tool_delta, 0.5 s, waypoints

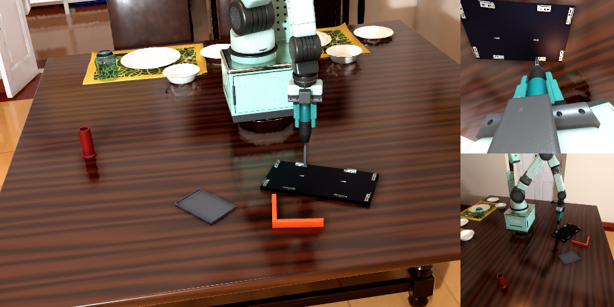R 165 790 1572, 0 100 0, -99 0 13, 35. Camera 947, -3 49 87, 100 6 0

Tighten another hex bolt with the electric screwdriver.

R500500503500500500490
